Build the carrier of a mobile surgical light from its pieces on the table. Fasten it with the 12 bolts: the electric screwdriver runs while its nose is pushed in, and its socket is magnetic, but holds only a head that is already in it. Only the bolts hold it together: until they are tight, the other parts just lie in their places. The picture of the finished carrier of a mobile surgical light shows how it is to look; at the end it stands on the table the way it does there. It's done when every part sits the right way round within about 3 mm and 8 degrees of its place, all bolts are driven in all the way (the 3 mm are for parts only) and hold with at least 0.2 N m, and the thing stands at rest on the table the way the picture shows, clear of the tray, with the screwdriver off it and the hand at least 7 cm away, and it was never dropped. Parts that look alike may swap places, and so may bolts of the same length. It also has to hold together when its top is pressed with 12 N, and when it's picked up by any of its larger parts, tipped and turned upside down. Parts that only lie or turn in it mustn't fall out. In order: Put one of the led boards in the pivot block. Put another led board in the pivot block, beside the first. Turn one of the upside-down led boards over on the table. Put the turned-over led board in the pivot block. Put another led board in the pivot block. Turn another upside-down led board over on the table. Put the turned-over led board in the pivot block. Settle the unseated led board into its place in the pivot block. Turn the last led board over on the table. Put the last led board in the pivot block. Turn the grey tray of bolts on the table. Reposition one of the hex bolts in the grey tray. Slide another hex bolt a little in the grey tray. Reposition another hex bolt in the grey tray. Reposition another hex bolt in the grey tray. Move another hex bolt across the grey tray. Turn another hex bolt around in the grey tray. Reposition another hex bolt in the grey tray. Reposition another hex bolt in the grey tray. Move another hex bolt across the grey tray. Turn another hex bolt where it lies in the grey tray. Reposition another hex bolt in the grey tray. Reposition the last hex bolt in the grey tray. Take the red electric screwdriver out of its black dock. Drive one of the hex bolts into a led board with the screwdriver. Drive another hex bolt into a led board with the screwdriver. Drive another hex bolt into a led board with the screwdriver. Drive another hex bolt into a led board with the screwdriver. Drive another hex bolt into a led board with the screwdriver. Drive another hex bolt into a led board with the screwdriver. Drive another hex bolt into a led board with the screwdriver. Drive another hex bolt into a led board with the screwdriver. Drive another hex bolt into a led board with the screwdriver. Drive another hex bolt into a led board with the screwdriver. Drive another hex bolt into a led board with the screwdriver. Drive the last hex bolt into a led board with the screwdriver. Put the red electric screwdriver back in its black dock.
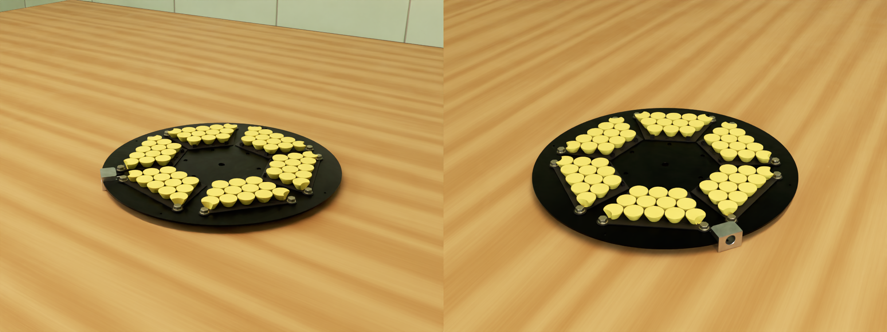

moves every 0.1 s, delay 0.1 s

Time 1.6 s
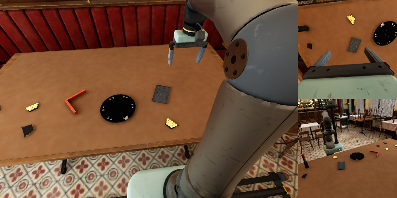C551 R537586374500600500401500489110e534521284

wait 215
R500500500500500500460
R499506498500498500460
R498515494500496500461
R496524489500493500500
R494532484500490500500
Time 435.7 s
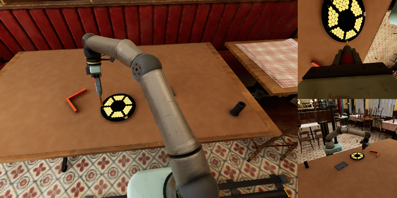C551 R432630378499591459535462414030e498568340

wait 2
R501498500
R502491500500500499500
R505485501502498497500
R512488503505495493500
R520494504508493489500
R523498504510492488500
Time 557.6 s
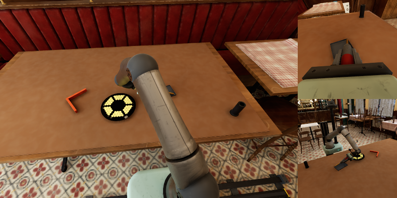C551 R512651396591541503503501400030e494567337

R481495504
R486498503
hold
R499499501
hold
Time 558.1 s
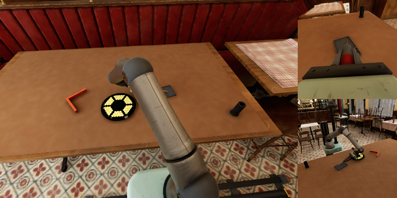C551 R505649397591541503503501400030e491569337

hold
hold
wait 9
R501498499500500501500
R503493498500498507500
R506488497500496513500
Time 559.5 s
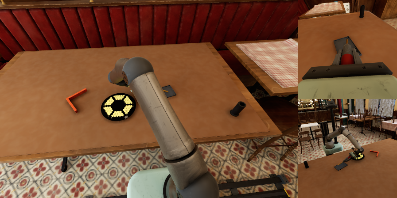C551 R505649397590543503503501400030e493566336

R509485496499496516500
R510485497498496517500
R511486497498495518500
R512487498498495518500
R512486499497495518500
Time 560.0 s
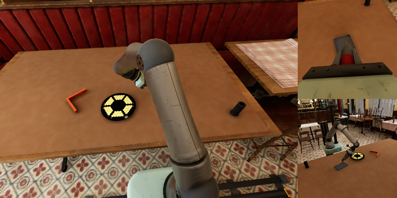C551 R511641396571569509512501401030e509547328

R513486500497495518500
R515487501497496518500
R517489501497496517500
R517490501496495517500
R516491501496495518500
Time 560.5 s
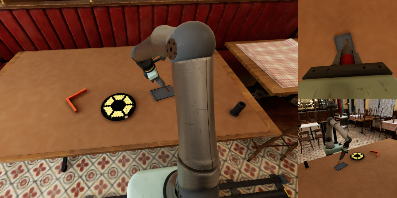C551 R519634396543590510521501402030e527536319

R517493503496495518500
R518493503495495517500
R518494504494495517500
R517496504495496517500
R517498504495496516500
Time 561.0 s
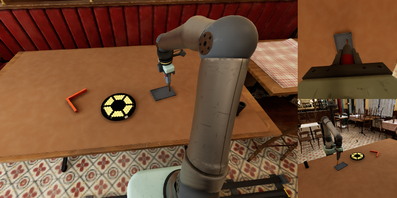C551 R529631398510599503530500405030e542535317

R514498503495496514500
R508498503497497508500
hold
hold
hold
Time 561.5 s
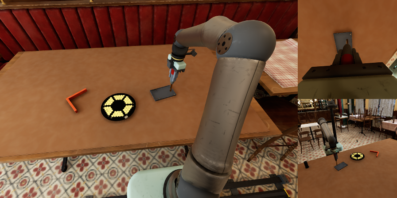C551 R534630399493600498535500406030e549537319

hold
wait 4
R502500499
R507501496
R512501494500501500500
R514501494
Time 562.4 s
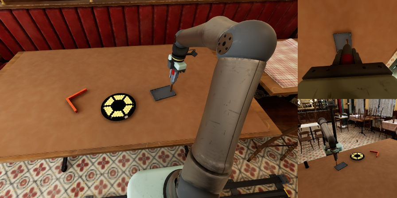C551 R536631398493600498535500406030e550536317

R512502495
R508505496
R503507498
R501507500
R501505500
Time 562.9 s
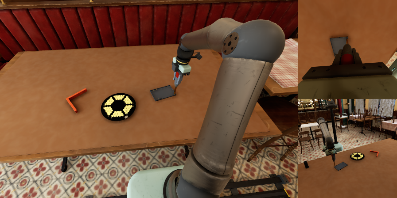C551 R540634396493600498534500406030e551536317

hold
R499500500
R496501502
R492501504500502500500
R490500505500505500500
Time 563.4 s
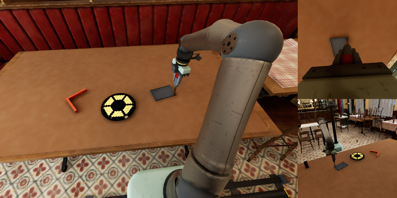C551 R539635397494600498534500406030e551537318

R490500506500508500500
R491500506500510500500
R492500504500508500500
R496500502500504501500
R499498500
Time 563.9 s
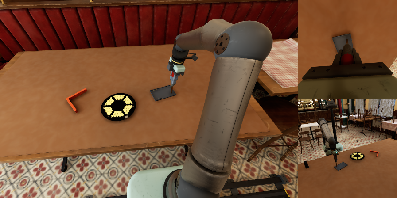C551 R534635399494600498520500402030e548538320

R500495500
R498492500500499500500
R494491501500495500500
R490492502500492500500
R488494501500490500500
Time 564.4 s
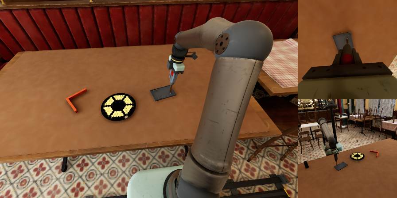C551 R533632400493600498525500403030e548537319

R489496501500491500500
hold
hold
hold
hold
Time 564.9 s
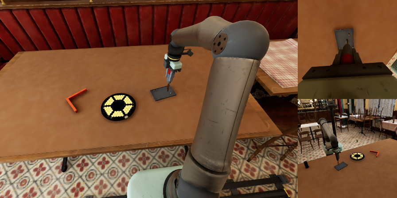C551 R529630400493600497534500406030e547538320

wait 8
R503500499
R511501498
R515503498
R512507498
R506508498
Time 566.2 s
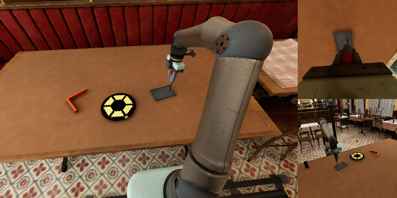C551 R534632399493600497534500406030e549538320

R503507499
R501505500
hold
R498500499
R495500496501502500500
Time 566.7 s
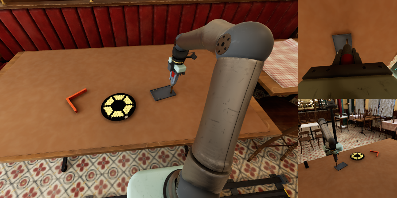C551 R535635399493600497534500406030e549538320

R494501493500503500500
R497501490500502500500
R500501490500502500500
R503500490
R504500493
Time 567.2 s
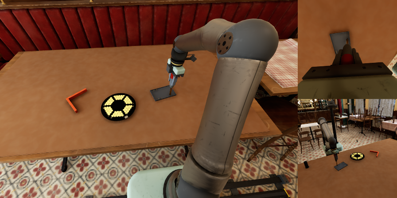C551 R533635395493600499530501405030e548535316

hold
R500498498
R500494499
R497491501
R491491505499498500500
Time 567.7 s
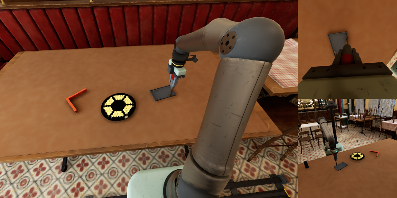C551 R534633393493600498530500405030e548534315

R486493507500497500500
R486495507500497500500
R489496505500498500500
R494498503
hold
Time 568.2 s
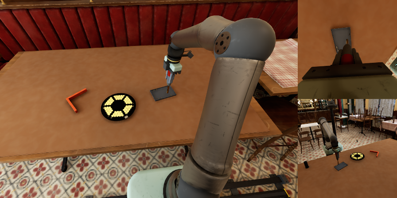C551 R528630396493600497534500406030e546536317

hold
hold
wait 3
R496499499502501496500
R491500498504503491500
R486500497504505486500
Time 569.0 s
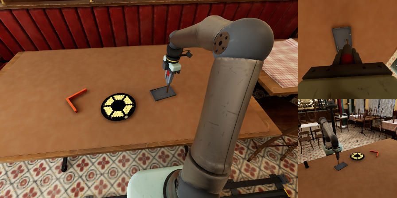C551 R526630396498600500533500405030e543534316

R486501498504507484500
R485502499505507483500
R484504499505506483500
R484506500504506483500
R485506501503507484500
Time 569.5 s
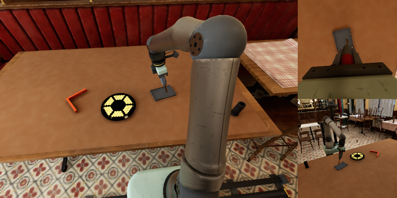C551 R518632395528596507521501402030e528535318

R485507501503507484500
R485507502503506483500
R486508503502506483500
R487510503501507483500
R488511503501506483500
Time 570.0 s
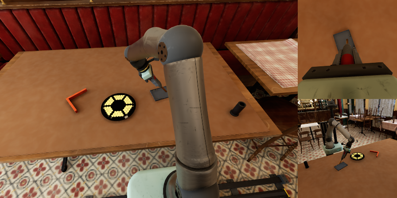C551 R510637396558581505508501400030e512545327

R488510504501506483500
R490510505501506483500
R492512506500506483500
R493513507499506483500
R493513507499506483500
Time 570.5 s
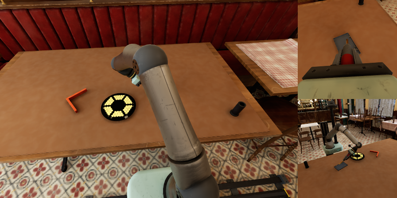C551 R504643399581558497496501400030e496565337

R495513505499505486500
R497513504499504490500
R499509502500502494500
hold
hold
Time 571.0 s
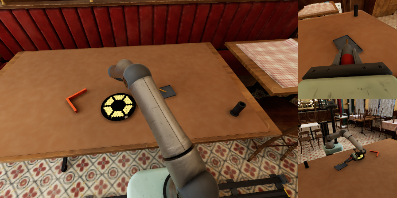C551 R502650401591541490489501401030e489579341

hold
hold
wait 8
R502500499
R507502493
R512504489500500499500
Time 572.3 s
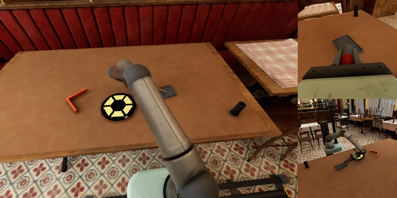C551 R503650401591541491489501401030e490577341

R511507490e507494501
R509509494
R510505499499501500500
R510501502
R511500504500500500500
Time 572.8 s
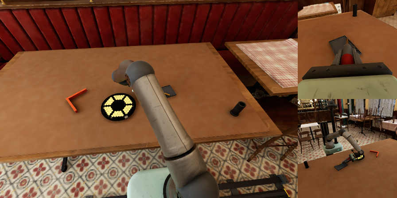C551 R509653398591541490488500401030e493575342

R511499504
R511499504
R509499502500499500500
R502499497500495500500
R497500492501492500500
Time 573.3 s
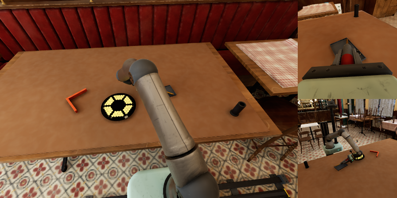C551 R514653399591541491490501400030e495573342

R497501490501491500500
R499502490500493500500
R500501494499496500500
R501501498
R505501501
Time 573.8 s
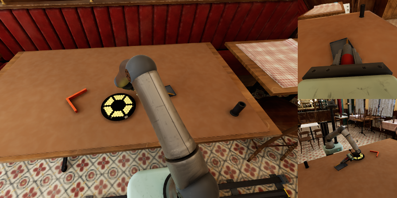C551 R513653395592540504504501400030e494568338

R507501502
R507501501
R507502500
R507503500
R507504500
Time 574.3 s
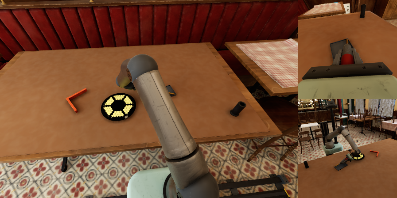C551 R516654396592540504504501400030e495568339

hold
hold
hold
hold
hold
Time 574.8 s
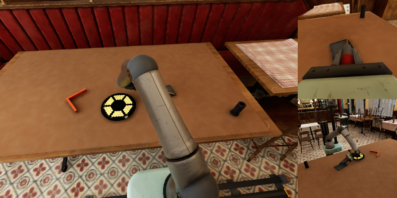C551 R517654396592539504503501400030e495568339

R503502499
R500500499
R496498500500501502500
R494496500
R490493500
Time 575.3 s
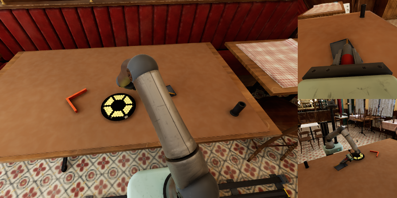C551 R515653396591541503503501400030e495567338

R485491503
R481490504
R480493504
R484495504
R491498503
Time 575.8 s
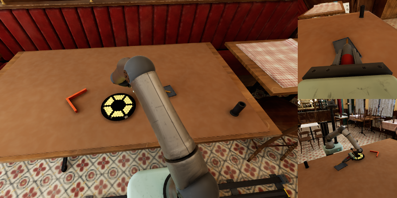C551 R506649398591541503502501400030e491569338

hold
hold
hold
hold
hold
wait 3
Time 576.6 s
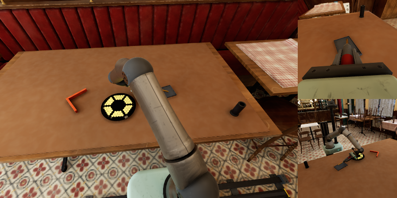C551 R505649398591541503503501400030e491570338

hold
R500499499
R500492499
R499483499
R488477492500498505500
R475476482499497512500
R467477477499496516500
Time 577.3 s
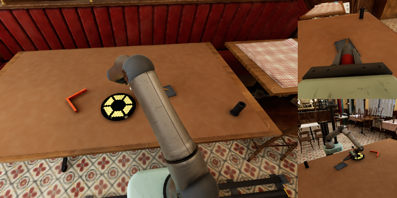C551 R501642395589546505505501400030e493560332

R464481476499496517500
R464485475498496517500
R465486475498495518500
R465487475498495518500
R465487476497495518500
